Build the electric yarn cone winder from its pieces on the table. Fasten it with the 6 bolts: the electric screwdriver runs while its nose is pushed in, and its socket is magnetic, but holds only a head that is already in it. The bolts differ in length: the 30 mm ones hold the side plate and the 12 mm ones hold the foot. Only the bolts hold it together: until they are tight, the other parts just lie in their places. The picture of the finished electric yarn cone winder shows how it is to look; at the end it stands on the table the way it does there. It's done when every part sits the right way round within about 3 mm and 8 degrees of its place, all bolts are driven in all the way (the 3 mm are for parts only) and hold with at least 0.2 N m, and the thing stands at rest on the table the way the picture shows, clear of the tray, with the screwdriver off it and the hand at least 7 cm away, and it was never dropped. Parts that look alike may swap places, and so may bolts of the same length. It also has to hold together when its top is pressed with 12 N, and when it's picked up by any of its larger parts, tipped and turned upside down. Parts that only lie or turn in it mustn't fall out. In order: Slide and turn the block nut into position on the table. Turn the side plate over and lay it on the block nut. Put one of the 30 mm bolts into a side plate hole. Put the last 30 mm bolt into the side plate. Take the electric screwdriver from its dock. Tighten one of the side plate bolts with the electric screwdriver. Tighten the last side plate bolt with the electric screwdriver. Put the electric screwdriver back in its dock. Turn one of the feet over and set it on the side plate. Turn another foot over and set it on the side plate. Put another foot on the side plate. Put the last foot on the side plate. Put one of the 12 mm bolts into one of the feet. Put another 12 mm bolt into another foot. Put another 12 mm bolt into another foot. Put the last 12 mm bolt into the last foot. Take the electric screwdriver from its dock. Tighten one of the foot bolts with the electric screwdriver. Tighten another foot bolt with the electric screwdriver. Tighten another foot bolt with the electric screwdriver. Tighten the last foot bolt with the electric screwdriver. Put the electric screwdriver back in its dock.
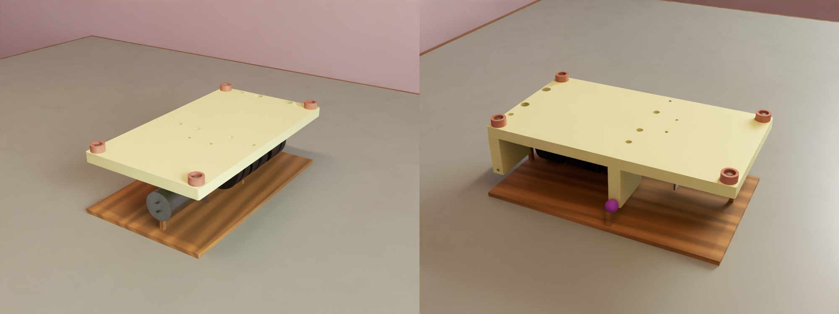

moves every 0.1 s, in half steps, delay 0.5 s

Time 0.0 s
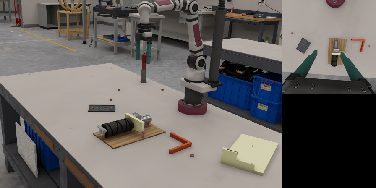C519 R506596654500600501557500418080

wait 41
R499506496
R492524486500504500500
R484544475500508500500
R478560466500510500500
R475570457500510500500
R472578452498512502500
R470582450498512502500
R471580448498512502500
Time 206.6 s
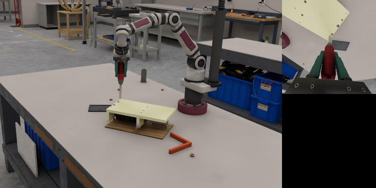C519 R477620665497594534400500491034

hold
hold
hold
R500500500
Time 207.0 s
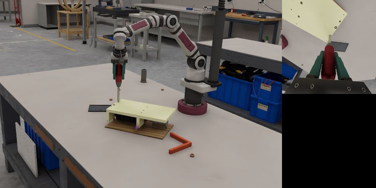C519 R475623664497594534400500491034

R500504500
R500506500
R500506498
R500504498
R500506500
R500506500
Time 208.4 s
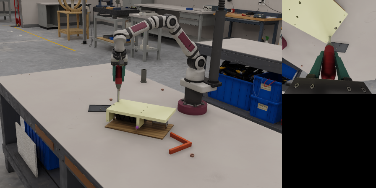C519 R475625664497594534400500491034

R500506498
hold
R500508500
hold
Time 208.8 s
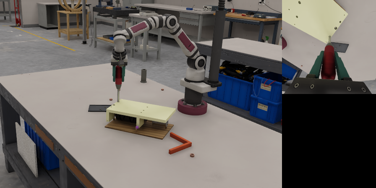C519 R475626664497594534400500491034

R500508500
hold
hold
hold
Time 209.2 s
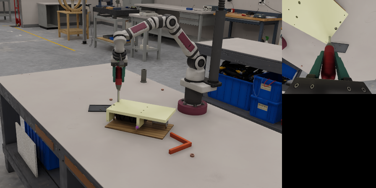C519 R475626664497594535400500491034

R500508500
hold
hold
R500508498
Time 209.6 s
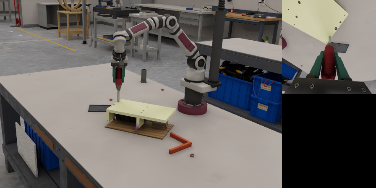C519 R475627664497594535400500491034

hold
hold
R500508500
hold
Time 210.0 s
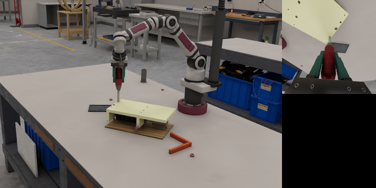C519 R475627664497594535400500491034

hold
hold
R500510500
hold
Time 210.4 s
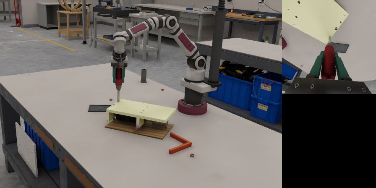C519 R475627664497594535400500491034

hold
hold
hold
hold
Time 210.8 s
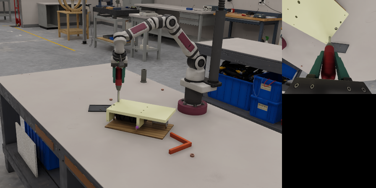C519 R475627664497594535400500491034

hold
hold
hold
hold
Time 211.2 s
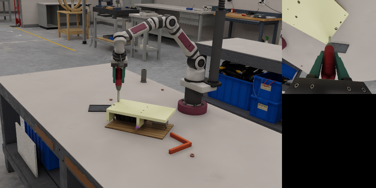C519 R475627664497594535400500491034

hold
hold
hold
hold
